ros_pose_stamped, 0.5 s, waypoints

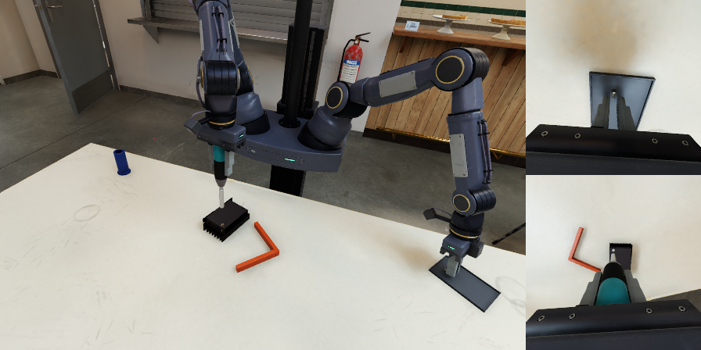R 487 -52 1010, 2 0 -100, -19 -98 0, 33. L 380 593 783, 12 17 -98, -81 59 0, 11. Base. Camera 1037 223 1420, -78 -24 -57, -33 94 6
right_pose: {position: {x: 0.4873, y: -0.0523, z: 1.0100}, orientation: {x: 0.996, y: -0.094, z: 0.011, w: 0.000}}
right_gripper: {position: 0.0333}
left_pose: {position: {x: 0.3800, y: 0.5934, z: 0.7830}, orientation: {x: -0.452, y: 0.886, z: 0.049, w: 0.093}}
left_gripper: {position: 0.0108}
base: {forward: 0.0000, left: 0.0000, turn_left: 0.000}

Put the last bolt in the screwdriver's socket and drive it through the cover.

right_pose: {position: {x: 0.4873, y: -0.0528, z: 1.0110}, orientation: {x: 0.995, y: -0.096, z: 0.013, w: -0.001}}
right_gripper: {position: 0.0002}
left_pose: {position: {x: 0.3789, y: 0.5926, z: 0.7766}, orientation: {x: -0.448, y: 0.888, z: 0.049, w: 0.094}}
base: {forward: 0.0000, left: 0.0001, turn_left: 0.000}
